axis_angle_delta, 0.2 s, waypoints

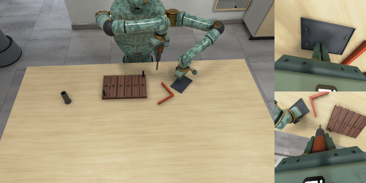R 439 120 296, 0 0 -100, 50 -87 0, 34. L 440 297 17, -1 0 -100, 71 -71 -1, 6. Base. Camera 1361 -21 1190, -58 0 -82, 2 100 -1

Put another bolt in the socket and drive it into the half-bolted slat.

right position: 0.0 0.0 0.1; gripper: 0.0
left position: 0.1 0.4 0.4; gripper: 0.0
base: 0.0 0.0 0.0
